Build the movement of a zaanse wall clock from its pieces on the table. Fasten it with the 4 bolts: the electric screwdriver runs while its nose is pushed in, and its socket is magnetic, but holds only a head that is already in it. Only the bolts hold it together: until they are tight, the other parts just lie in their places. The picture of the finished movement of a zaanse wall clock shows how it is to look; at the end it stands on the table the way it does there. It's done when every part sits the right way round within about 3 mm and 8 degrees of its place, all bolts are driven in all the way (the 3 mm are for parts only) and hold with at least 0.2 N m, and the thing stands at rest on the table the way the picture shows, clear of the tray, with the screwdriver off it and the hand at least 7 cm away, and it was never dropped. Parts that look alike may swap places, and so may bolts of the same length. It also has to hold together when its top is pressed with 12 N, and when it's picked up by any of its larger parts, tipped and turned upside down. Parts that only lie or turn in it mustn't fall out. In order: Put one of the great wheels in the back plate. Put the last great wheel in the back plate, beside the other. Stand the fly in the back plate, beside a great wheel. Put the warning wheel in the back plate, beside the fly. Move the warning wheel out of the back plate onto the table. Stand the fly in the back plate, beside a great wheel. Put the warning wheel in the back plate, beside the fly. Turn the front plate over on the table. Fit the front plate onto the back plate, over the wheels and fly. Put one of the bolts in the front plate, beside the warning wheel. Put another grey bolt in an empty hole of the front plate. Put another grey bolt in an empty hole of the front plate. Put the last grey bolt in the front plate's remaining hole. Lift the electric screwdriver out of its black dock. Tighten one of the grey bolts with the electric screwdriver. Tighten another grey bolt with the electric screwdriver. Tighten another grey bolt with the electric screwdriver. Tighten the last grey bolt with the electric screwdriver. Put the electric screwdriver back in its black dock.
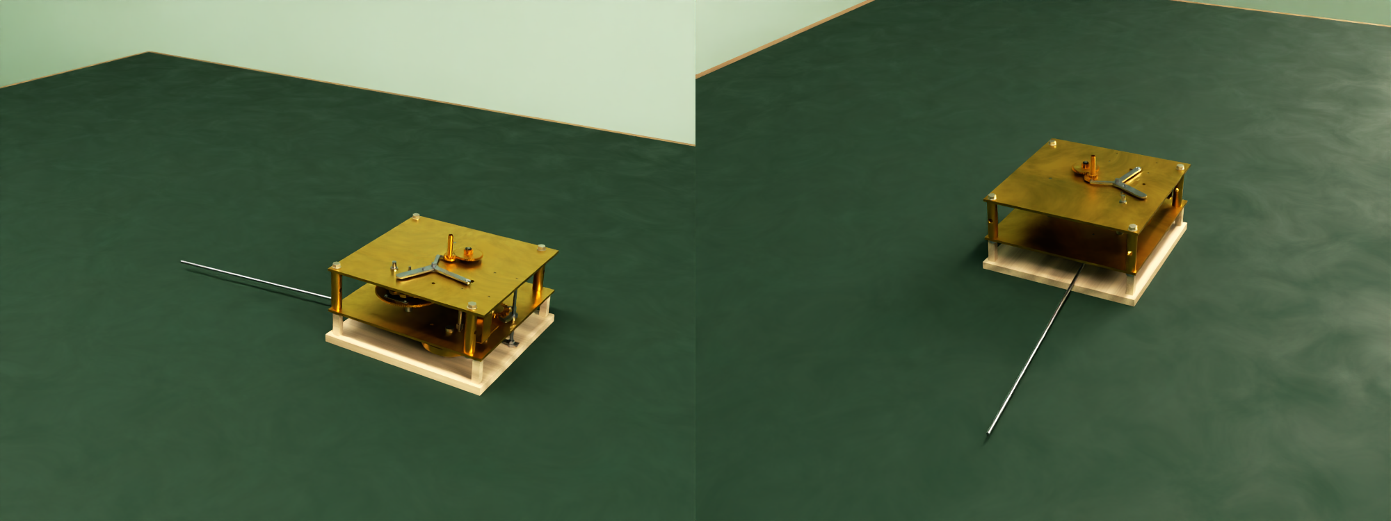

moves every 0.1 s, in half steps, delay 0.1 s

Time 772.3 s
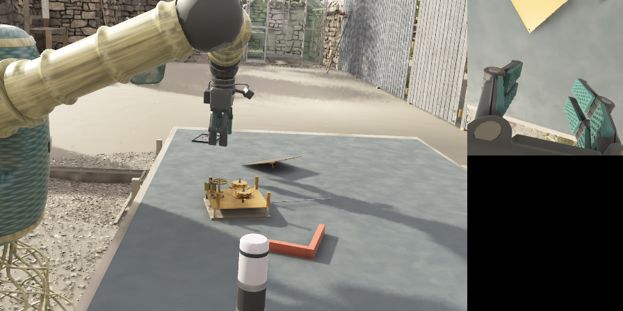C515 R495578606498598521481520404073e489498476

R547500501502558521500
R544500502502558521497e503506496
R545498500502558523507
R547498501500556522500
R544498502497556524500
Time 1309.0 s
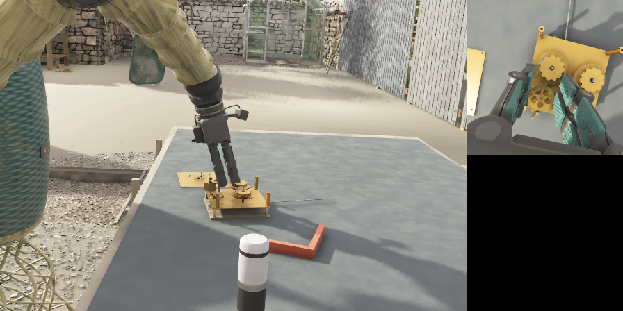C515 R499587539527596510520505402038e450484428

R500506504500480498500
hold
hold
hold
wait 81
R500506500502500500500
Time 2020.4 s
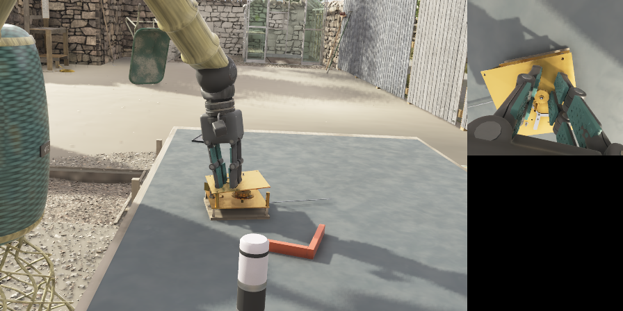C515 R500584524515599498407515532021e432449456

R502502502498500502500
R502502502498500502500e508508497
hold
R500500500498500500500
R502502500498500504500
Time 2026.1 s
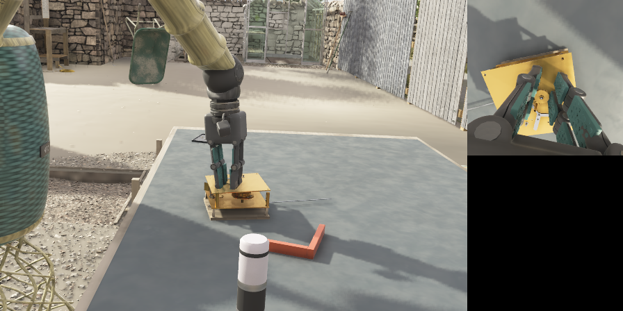C515 R501585524509600496406510532021e435452454

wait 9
R500500500
R500502500500500502500
R502502500500502504500
R502502500
R502502500500500500500
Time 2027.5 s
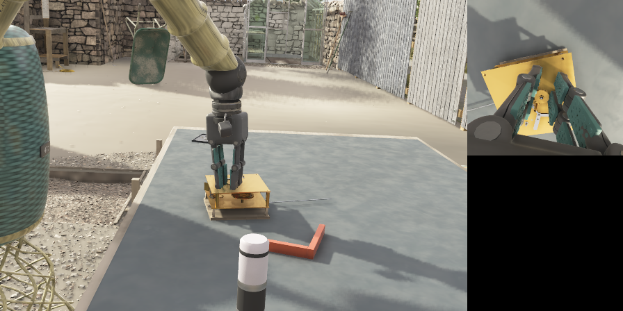C515 R501585524506600497406507533021e436453454

hold
hold
hold
hold
hold
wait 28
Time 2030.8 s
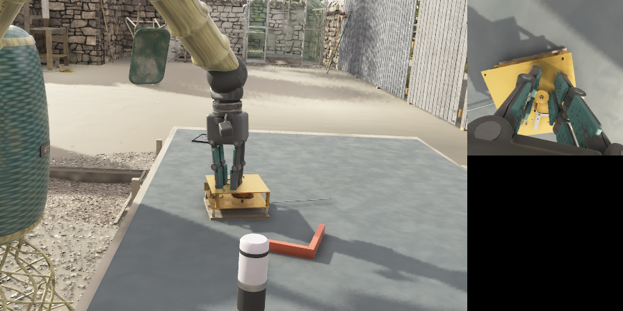C515 R501585524506600497406507532021e436454453

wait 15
R500502500498500500500
hold
R500500500498500500500
hold
hold
R500500500500500500500
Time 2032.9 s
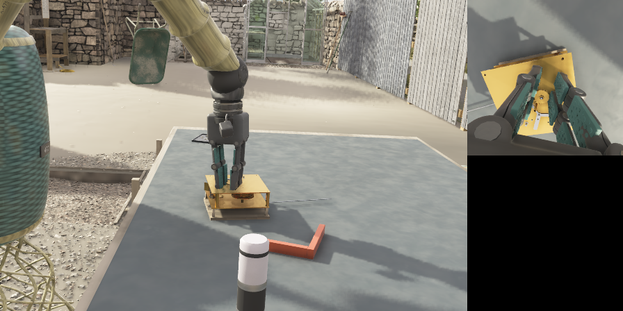C515 R501585524505600497406506533021e436454453

hold
hold
hold
hold
hold
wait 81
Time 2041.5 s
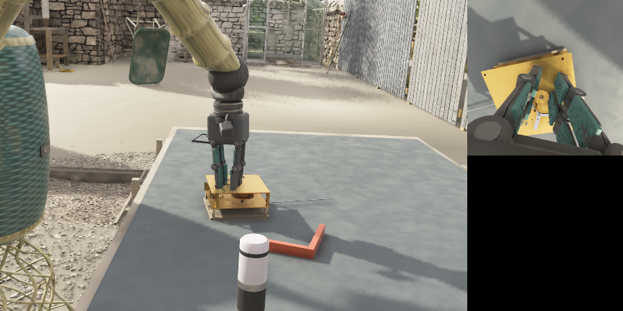C515 R501585524505600497406506533021e436454453

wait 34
R500500500498500498500
R500500502496500496500
hold
hold
hold
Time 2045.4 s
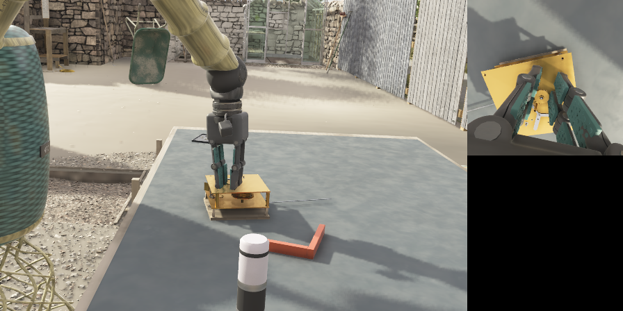C515 R501585524506600496406507532021e436453454

hold
hold
hold
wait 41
R500502500498498498500
hold
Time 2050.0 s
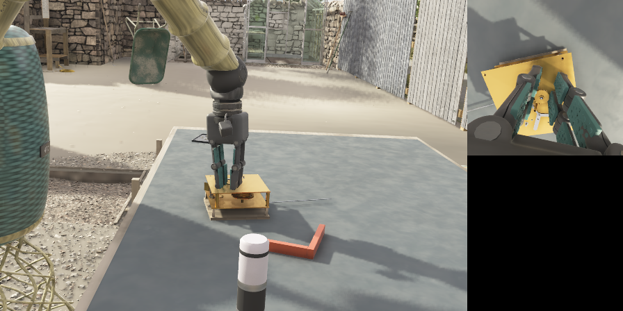C515 R501585524506600496406507532021e436453454

R500502500498502500500
hold
hold
R500500500498498498500
R500500500498500498500
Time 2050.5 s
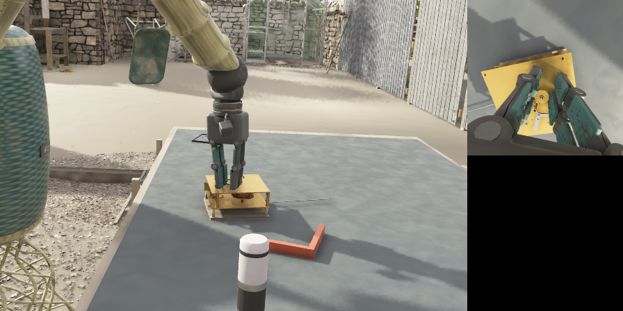C515 R501585524506600496406507533021e436453454

hold
R498502502500500500500
R498502502500498500500
R500502500
hold
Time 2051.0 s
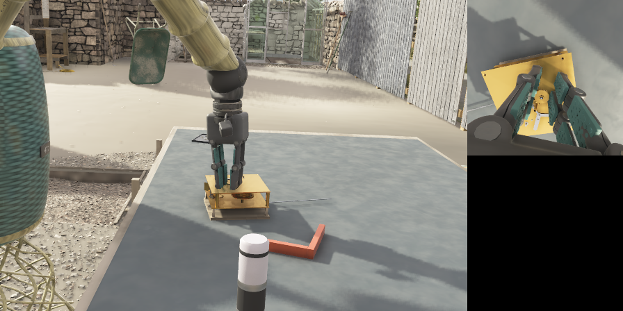C515 R501585524506600496406507532021e436453454

hold
hold
hold
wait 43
R500500500500502500500
hold
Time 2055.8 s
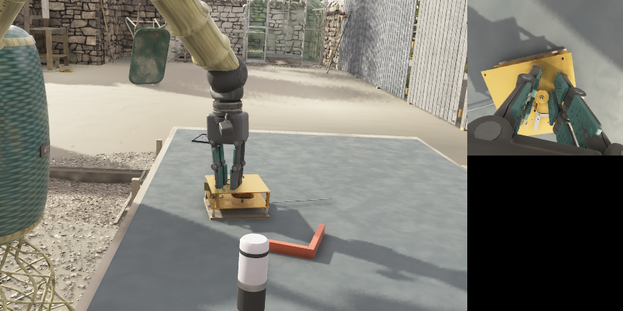C515 R501585524506600496406507532021e436453454

R500500500500500500500
hold
hold
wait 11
R500502502498500500515
R500502502498500500505
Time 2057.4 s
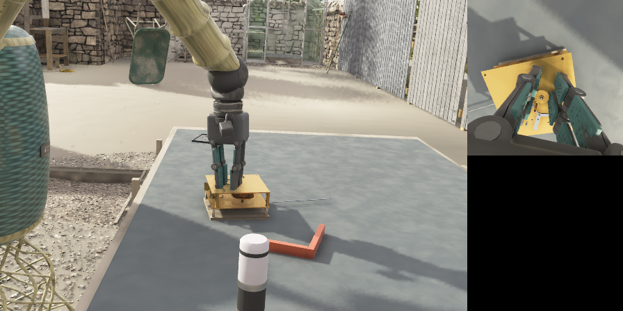C515 R501585524505600496406506533021e436454454

hold
hold
hold
hold
hold
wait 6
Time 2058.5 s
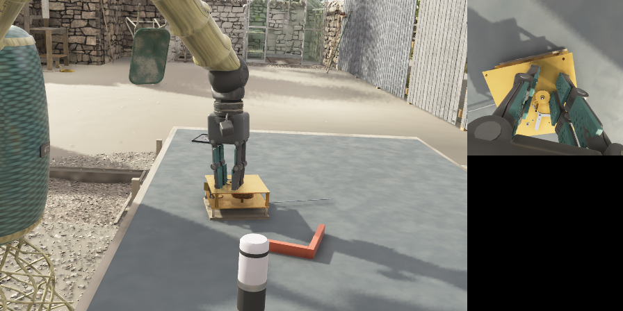C515 R501585524505600496406506533026e436453454

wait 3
R498500500500500500505
R498498500
R496492502500500500509
R498482502e493498492
R500476500500500500517
R500478500
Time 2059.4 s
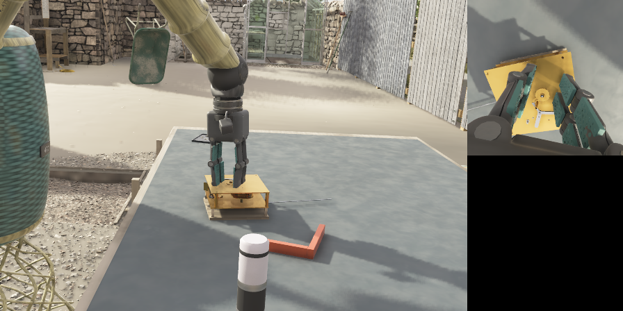C515 R501583524505600496406506533037e435453453

R500480502500500500519
R500482502
R500482500498500500518
R500480498
R500480500500500500510
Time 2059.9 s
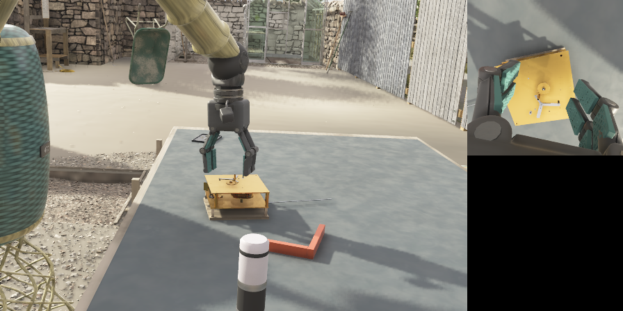C515 R501577524505600496406506533090e433451452

R500486500
R500490500
hold
hold
hold
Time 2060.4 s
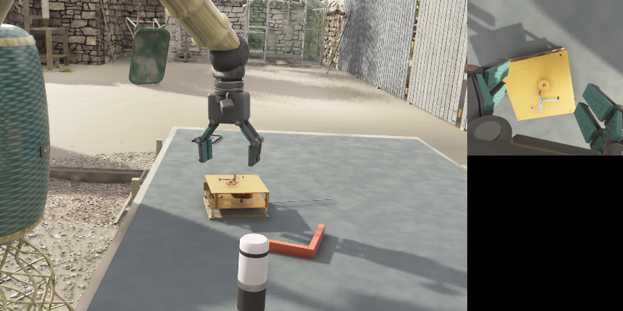C515 R501574524505600496406506533100e431450451

hold
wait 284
Re509516479
Re521536454
Re526546444
Re526550446
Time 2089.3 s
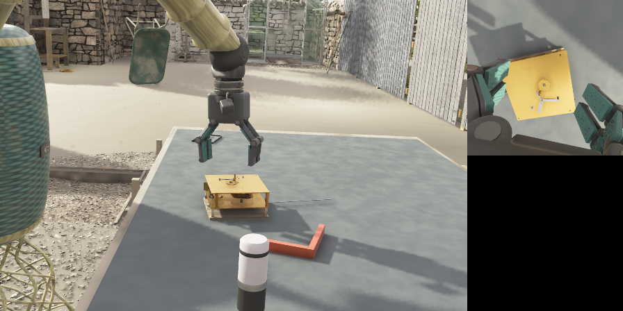C515 R501574524505600496406506533100e433454446

Re526554448
Re526558448
Re527560452
Re527560456
Re525562458
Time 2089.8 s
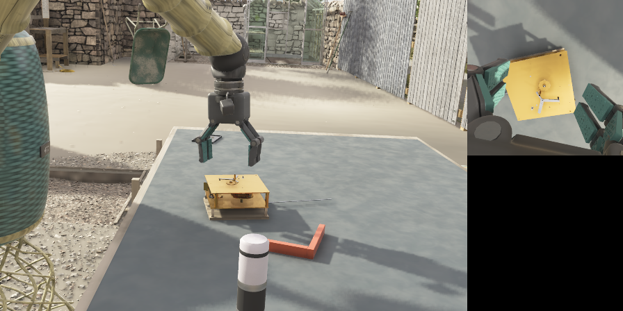C515 R501574524505600496406507533100e440469432

Re525564462
Re525564464
Re524564468
Re518550477
hold
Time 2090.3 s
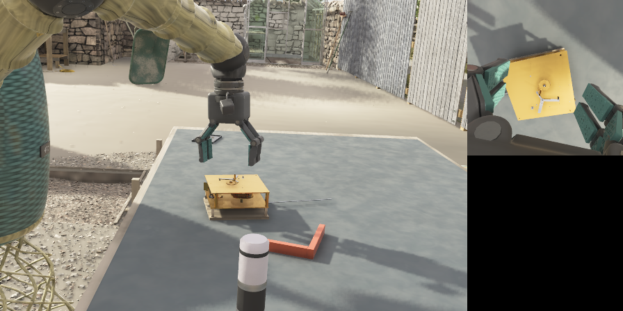C515 R501574524505600496406507533100e447486422

hold
hold
hold
hold
hold
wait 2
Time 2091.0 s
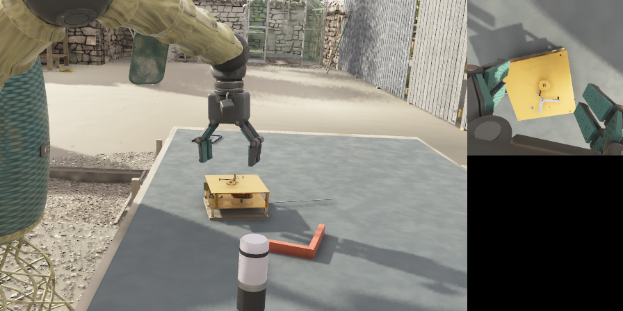C515 R501574524505600496406506533100e448489420

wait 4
B500500498
R497500490500502500500 B500500487
R493500466500506500500 B500500469
R487498439500510500500e464514451 B500500453
R482498430502512500500 B500500444
R481500444500510500500 B500500442
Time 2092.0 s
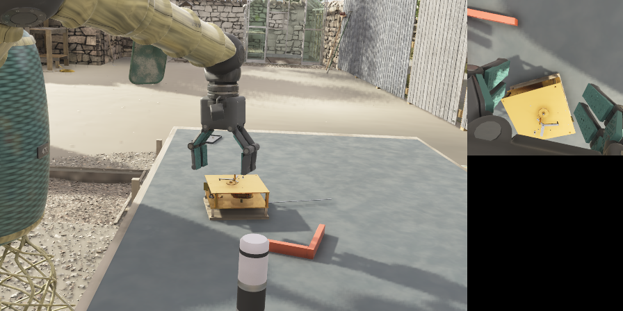C515 R495574498505600495412506548100e422491399

R488498472498506500500 B500500447
R499498504498500500500 B500500458
R513500531500494500500e528496519 B500500474
R528502554500490500500
R533502565498488501500e557490544
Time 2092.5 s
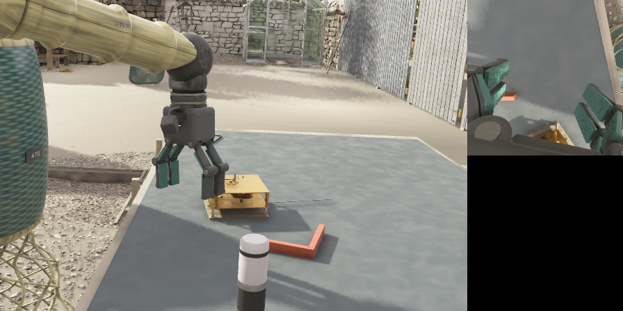C515 R485574474504600495421506561100e404490392

R525500553498490501500
R512498530500494500500
R505498513
hold
R501498504
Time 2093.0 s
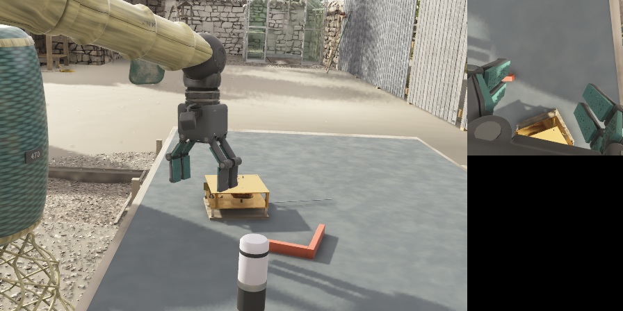C515 R489574483504600494417506556100e411489397

hold
R499500498
hold
R501498502
hold
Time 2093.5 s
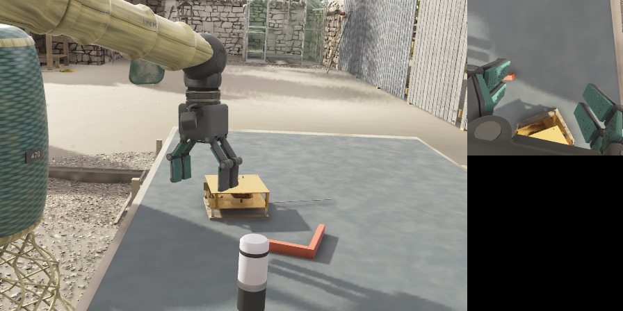C515 R489574484504600495417506556100e411489397

hold
hold
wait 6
R499500504499502498500
R498500513499506496500
R496498525499514490505
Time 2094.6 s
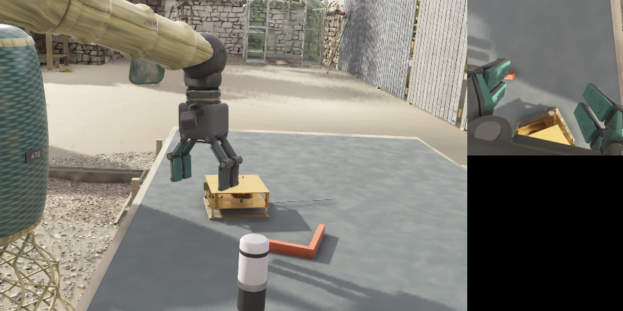C515 R489574484505600494418507556100e411489398

R493498542498524482500
R493498560498532475500e511462538
R492496575500540468500
R490496582502544463500e521444567
R490492582503544461500
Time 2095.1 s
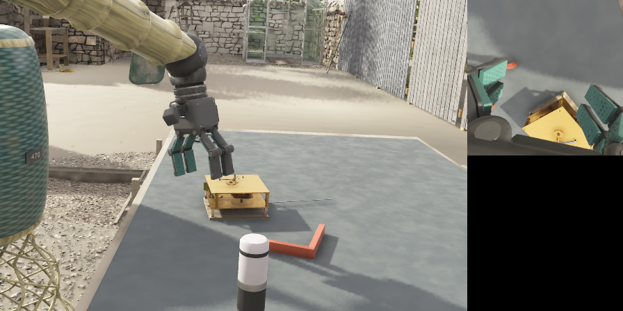C515 R488574497522597490438522575105e414479407

R490494582508544461505e527446584
R489494584512542460500
R491494584514540459500e534456598
R489494584515540459500
R489496584519538457500e539474607
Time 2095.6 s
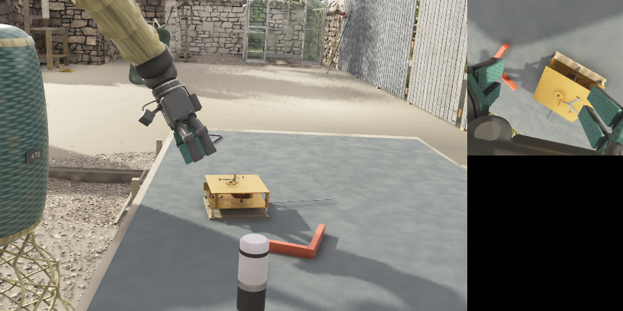C515 R485572520551584481484531594110e422464432

R489494584521536457500
R489498578522532459500
R491504571521526463500e536498604
R494512557519520468500
R498524537514514478500
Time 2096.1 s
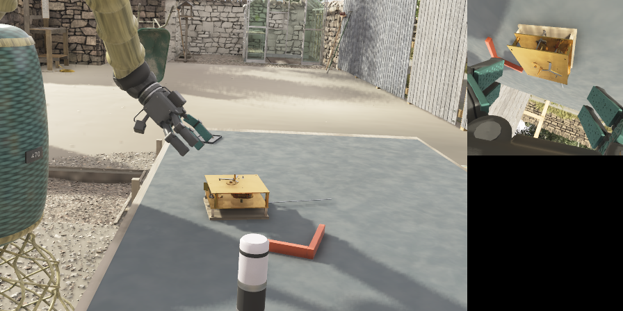C515 R482571542573564475524510596110e432459463

R500534523508508487500
R503542509e532528531
R506548500
R508550497
R506548498
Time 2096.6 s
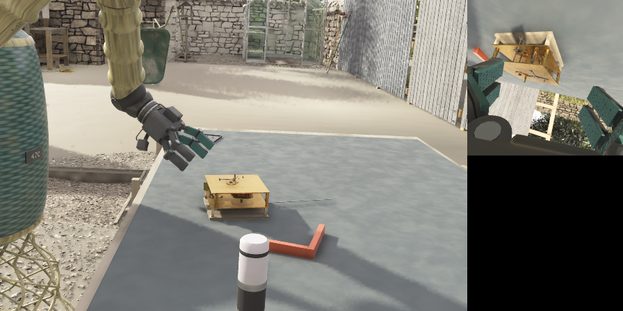C515 R483581548578557474532500595110e441465476

R504542499
R504538499e523528511
R506532498
R506526498
R504520499
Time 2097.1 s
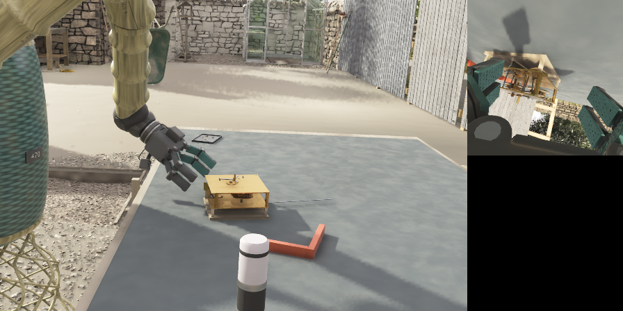C515 R485592547578557474532500595110e447472480

R502514499
R502508499
R500506500
hold
R500500500
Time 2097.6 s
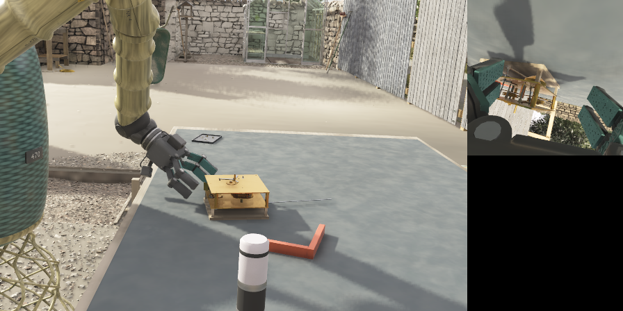C515 R485596547578557474532500595110e449475481

hold
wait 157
R498496501
R494492502
R492486503
R492480503
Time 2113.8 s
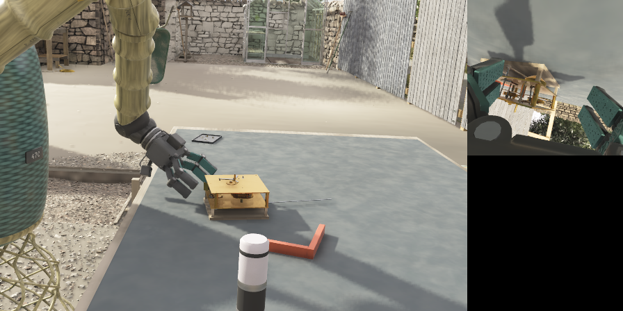C515 R485595547578557474532500595110e449474481

R492474503
R492468503
R492462503e482480485
R494458502
R496456501
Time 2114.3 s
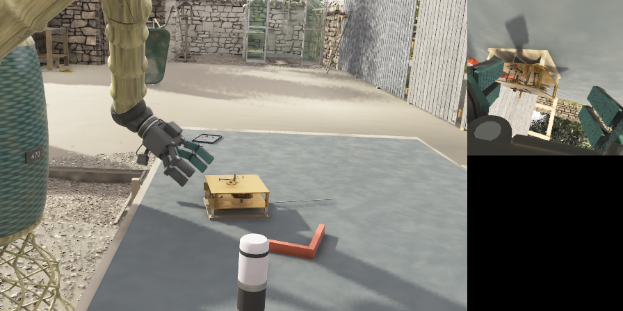C515 R483588548578557474532500595110e444469479

R494456502
R496456501
R498460501e480480484
R498464501
R498472501
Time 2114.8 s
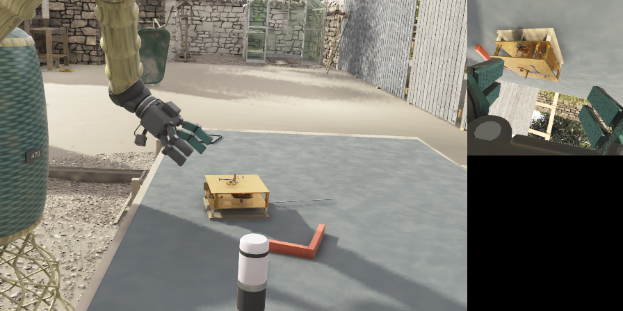C515 R481576548578557474532500595110e438462474

R499482503
R499490503
hold
hold
hold
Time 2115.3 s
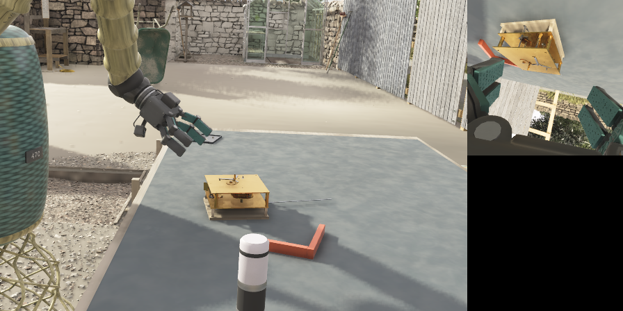C515 R481571549578557474532500595110e435459473

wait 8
R500498500
R500494500
R500488500e501492497
R500480500e504482499
R500474500e503474501
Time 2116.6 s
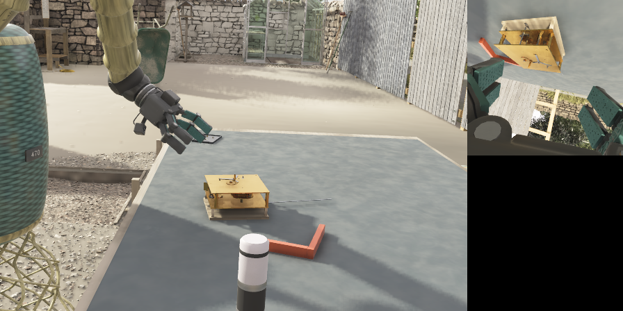C515 R481569548578557474532500595110e435459472

R500470500e503468501
R500464500e503462501
R500456500e501456502
R500450500e501452502
R500446500e501446502
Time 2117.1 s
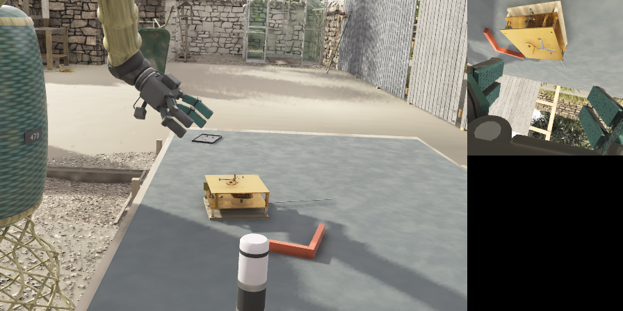C515 R481559548578557474532500595110e435449472

R500442500e503440501
R498436501e507434502
R498432501e512428504
R500430500e517420507
R500426500e523414507
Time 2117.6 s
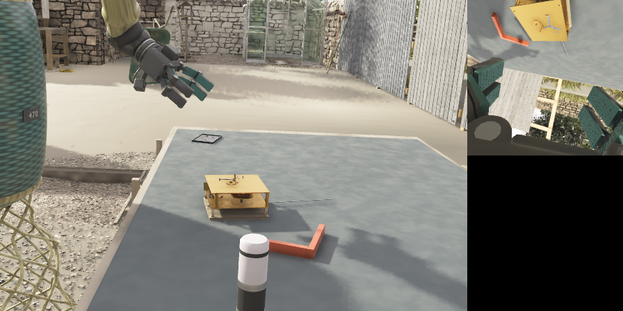C515 R481541549578557473532500595110e432434471

R500424500e530406509
R499422498e538398512
R501422497e547392513
R501422497e556384517
R499422498e564378520
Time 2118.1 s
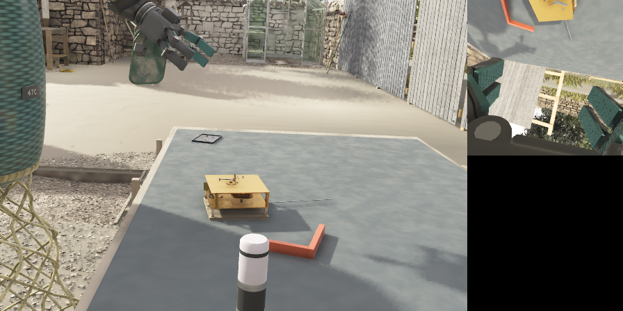C515 R481521549578556472533501594110e427417470

R499422498e574370523
R499424496e582366524
R499426496e589360526
R500428494e597356530
R500432494e604352532
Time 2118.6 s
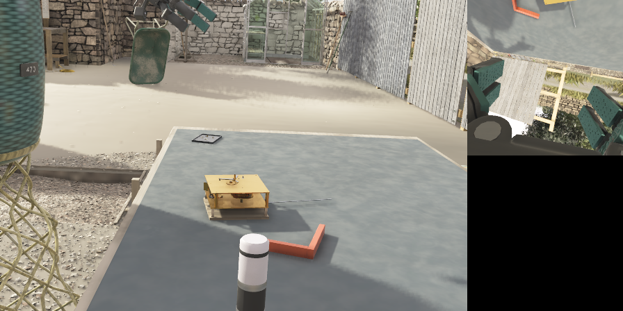C515 R481500549578556471534502594110e422401469

R501434496e609350534
R499438496e614350535
R498444494e618352536
R498450494e621354537
R500456494e621360539
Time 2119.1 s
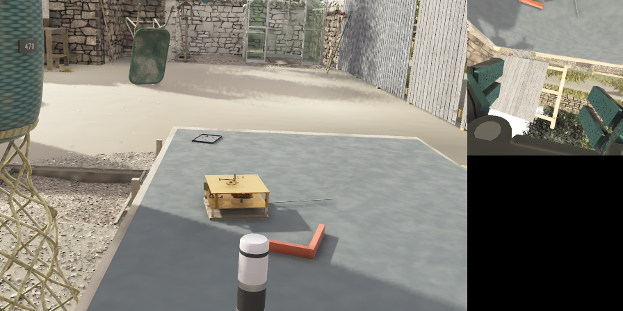C515 R481484549578556471534502594110e420387468

R500464494e621366539
R498470494e621374537
R499474496e616384536
R501482496e611396534
R500490494e604410532
